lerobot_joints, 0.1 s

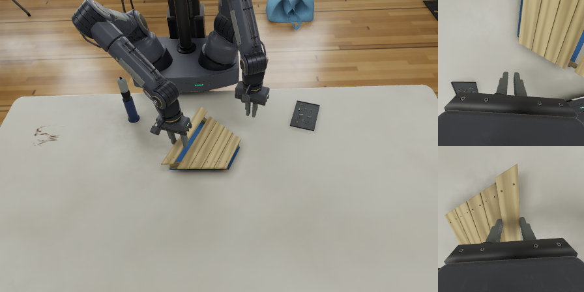R joints -9 55 21 89 -43 51 -103, 497 1 70, 4 8 -100, -41 -91 -9, 38. L joints -37 33 -54 115 10 40 137, 402 264 113, 0 1 -100, -41 -91 -1, 12. Torso joints 478. Base. Camera 1290 173 1011, -63 -2 -77, 1 100 -4
{"right_j1.pos": -8.8, "right_j2.pos": 54.9, "right_j3.pos": 21.2, "right_j4.pos": 88.8, "right_j5.pos": -43.2, "right_j6.pos": 51.2, "right_j7.pos": -102.5, "right_grip.pos": 35, "left_j1.pos": -36.6, "left_j2.pos": 32.7, "left_j3.pos": -54.1, "left_j4.pos": 114.8, "left_j5.pos": 9.7, "left_j6.pos": 40.2, "left_j7.pos": 137.3, "left_grip.pos": 11, "t1.pos": 478.4, "forward.pos": 0.0, "left.pos": 0.0, "turn_left.pos": 0.0}

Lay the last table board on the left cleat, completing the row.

{"right_j1.pos": -9.2, "right_j2.pos": 56.5, "right_j3.pos": 21.0, "right_j4.pos": 88.5, "right_j5.pos": -43.7, "right_j6.pos": 50.1, "right_j7.pos": -102.4, "right_grip.pos": 29, "left_j1.pos": -36.5, "left_j2.pos": 32.7, "left_j3.pos": -54.1, "left_j4.pos": 114.8, "left_j5.pos": 9.7, "left_j6.pos": 40.2, "left_j7.pos": 137.3, "left_grip.pos": 11, "t1.pos": 478.4, "forward.pos": 0.0, "left.pos": -0.1, "turn_left.pos": 0.0}
